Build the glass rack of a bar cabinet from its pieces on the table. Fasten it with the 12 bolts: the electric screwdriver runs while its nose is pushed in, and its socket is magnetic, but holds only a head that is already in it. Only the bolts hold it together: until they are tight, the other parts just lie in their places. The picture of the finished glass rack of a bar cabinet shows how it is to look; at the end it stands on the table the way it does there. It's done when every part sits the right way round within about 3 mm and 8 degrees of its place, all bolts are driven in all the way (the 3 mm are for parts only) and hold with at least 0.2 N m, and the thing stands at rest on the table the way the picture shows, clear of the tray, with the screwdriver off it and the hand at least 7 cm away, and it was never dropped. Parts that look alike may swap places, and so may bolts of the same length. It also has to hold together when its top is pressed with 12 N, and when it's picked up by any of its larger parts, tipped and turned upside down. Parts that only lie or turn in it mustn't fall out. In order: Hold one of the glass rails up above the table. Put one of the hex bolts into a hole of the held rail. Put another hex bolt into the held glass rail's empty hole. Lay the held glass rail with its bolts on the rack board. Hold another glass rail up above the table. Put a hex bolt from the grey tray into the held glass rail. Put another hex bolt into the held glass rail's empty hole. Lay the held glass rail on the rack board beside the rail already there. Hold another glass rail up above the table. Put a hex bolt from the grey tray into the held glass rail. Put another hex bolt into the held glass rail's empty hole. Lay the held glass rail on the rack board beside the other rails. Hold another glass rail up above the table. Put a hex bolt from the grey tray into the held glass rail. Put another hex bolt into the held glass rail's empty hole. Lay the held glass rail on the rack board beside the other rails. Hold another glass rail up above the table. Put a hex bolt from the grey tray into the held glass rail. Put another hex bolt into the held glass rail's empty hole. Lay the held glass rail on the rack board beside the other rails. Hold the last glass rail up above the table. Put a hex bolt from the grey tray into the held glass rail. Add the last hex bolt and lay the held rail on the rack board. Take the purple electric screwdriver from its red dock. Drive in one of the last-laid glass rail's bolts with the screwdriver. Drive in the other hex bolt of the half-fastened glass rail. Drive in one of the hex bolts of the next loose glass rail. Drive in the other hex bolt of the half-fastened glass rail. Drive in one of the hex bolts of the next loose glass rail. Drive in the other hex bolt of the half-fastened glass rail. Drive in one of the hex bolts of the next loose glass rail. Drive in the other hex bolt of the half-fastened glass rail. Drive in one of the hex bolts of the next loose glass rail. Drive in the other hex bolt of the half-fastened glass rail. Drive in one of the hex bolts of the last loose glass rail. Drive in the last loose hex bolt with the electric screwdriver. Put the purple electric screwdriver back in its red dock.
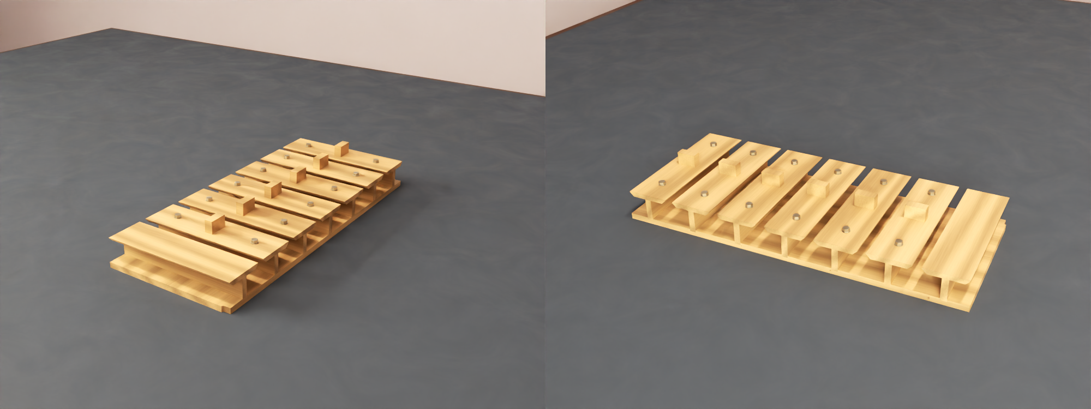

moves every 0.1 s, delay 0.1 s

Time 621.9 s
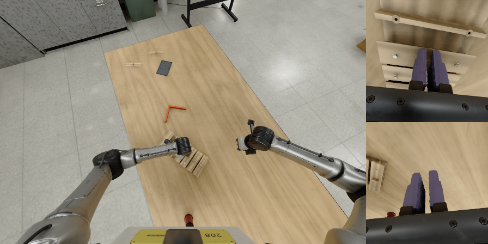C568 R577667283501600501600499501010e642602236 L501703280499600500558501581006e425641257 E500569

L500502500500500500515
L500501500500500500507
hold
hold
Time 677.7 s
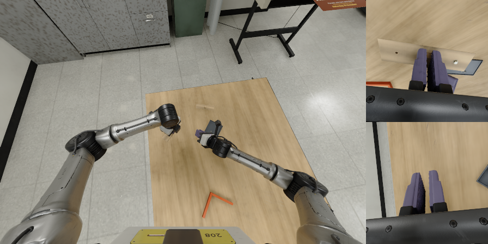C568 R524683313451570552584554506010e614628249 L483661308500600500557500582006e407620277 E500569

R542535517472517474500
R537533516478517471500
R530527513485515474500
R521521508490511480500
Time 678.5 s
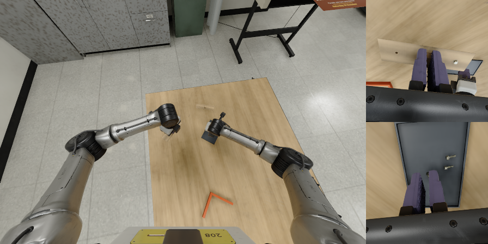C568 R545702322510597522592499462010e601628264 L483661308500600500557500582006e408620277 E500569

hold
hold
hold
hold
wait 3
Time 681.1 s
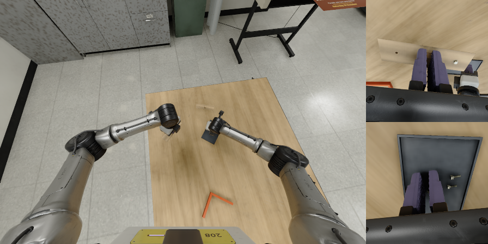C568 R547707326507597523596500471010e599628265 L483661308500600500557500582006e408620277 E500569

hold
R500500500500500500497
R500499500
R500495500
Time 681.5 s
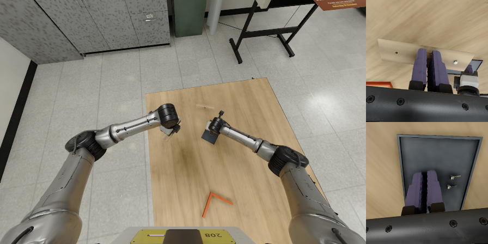C568 R547707326507597523596500471006e599628265 L483661308500600500557500582006e408620277 E500569

R500492500
R500493501
hold
R500500500
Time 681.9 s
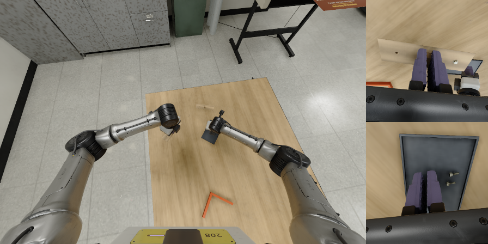C568 R547704326507597523596500471006e600627265 L483661308500600500557500582006e407620277 E500569

hold
Re485531469
hold
hold
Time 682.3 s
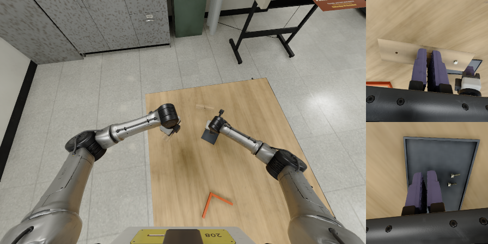C568 R547707325507597522595500470006e596637256 L484663308500600500558500581006e408622278 E500569

hold
hold
hold
hold
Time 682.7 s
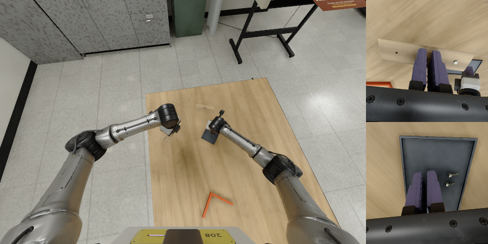C568 R548707325507597523595500470006e596637256 L484664308500600500558500581006e408622278 E500569

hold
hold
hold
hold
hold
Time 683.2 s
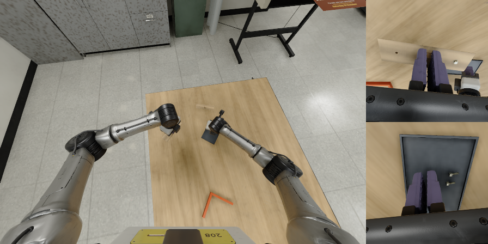C568 R547705326507597523596500471006e596635257 L483661308500600500557500582006e408620277 E500569

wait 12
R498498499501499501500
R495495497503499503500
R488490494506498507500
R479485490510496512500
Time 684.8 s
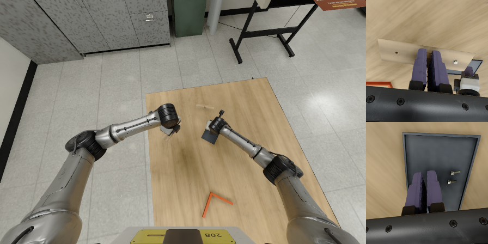C568 R545703325504597526596504472006e598635255 L483661308500600500557500582006e408620277 E500569

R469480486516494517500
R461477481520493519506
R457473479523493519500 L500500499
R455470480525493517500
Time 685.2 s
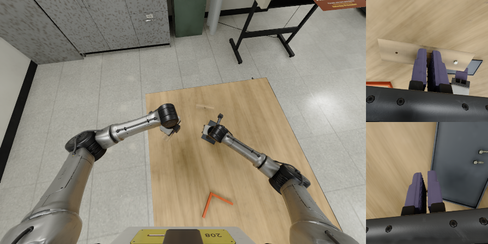C568 R532694319478586547594532485006e603639243 L483661308500600500557500582006e407620277 E500569

R456469480525495513500
R457470479525497509500e480521460
R457471477526499505500
R457471476526501500500
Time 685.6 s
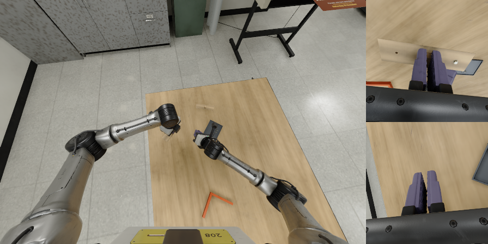C568 R514681310462559571587549506006e595647226 L483661308500600500557500582006e407620277 E500569

R458471477525504495500e451523456
R458472479525507490500
R459472481525509486500e439514464
R459471480525512484500
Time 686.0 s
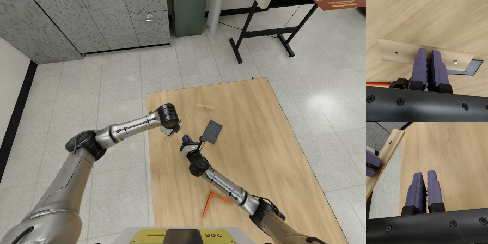C568 R497670300471533590592536516006e573655209 L483661308500600500557500582006e408620277 E500569

R462470481524513483500e445504482
R467472485522513483500
R474477493518511485500
R481483502514509488500
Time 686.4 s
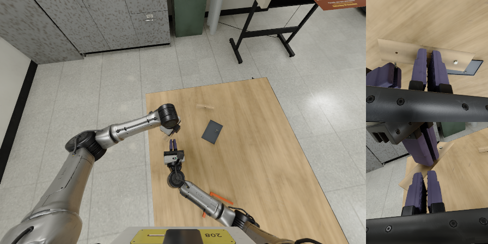C568 R482658293493505600599509506006e553656205 L483661308500600500557500582006e408620277 E500569

R488490511509506493500
R495496518504502497500
R499500517
R500500513
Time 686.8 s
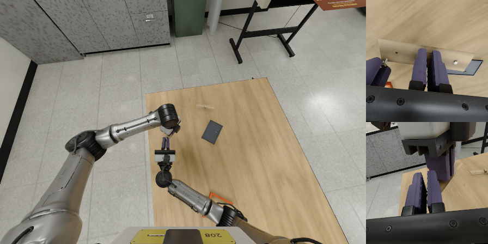C568 R477654298500494600600500500006e547656210 L483661308500600500557500582006e408620277 E500569

R499500507
hold
hold
hold
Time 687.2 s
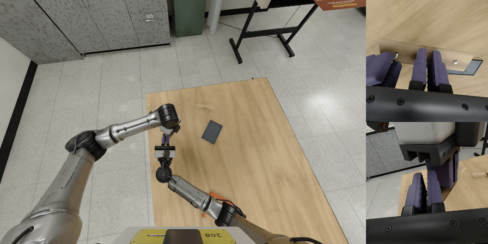C568 R477654300500495600600500500006e547656212 L483661308500600500557500582006e408620277 E500569

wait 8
R500501499
R500502499
R500502498
R500502498
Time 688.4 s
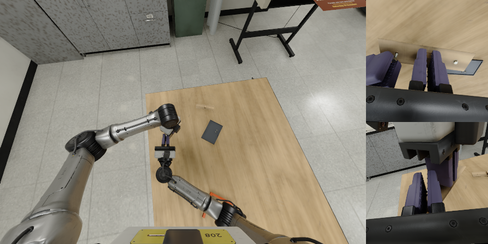C568 R477655300500495600600500500006e547656211 L483661308500600500557500582006e408620277 E500569

hold
hold
R500500500
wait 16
R501500500501500501500
hold
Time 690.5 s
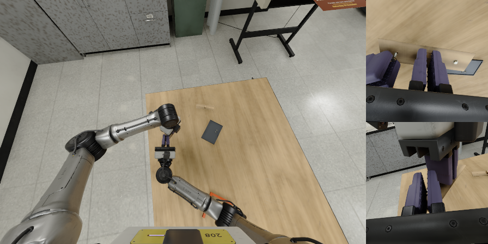C568 R477655299500494600600501500006e547656211 L483661308500600500557500582006e408620277 E500569

hold
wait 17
R500501500
R500502500
R500502500
